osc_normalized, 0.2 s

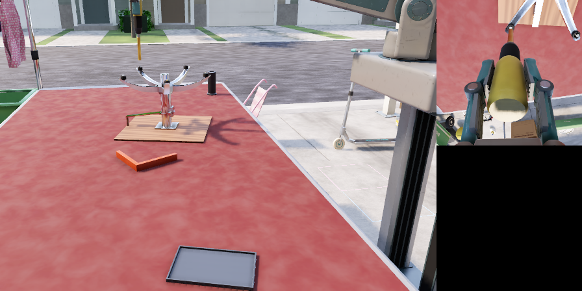R 769 -524 404, -1 -2 -100, 20 98 -2, 34. Base. Camera 782 954 456, -19 -91 -36, -98 20 0

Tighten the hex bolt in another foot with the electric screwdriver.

[0.005, 0.004, -0.052, 0.000, 0.000, 0.000, 0.59, 0.000, 0.000, 0.000]
